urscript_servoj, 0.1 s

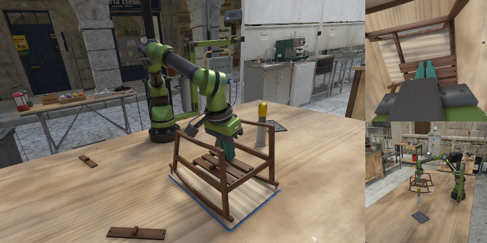R joints 26 43 34 74 -33 83 -117, 503 2 129, -3 25 -97, 99 12 0, 7. Camera 871 -317 416, -84 41 -35, 47 88 -9
servoj([0.4555, 0.7587, 0.5925, 1.2958, -0.5694, 1.4477, -2.0464])
rq_move(237)

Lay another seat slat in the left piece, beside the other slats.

servoj([0.4521, 0.7678, 0.5907, 1.2888, -0.5704, 1.4445, -2.0454])
rq_move(255)
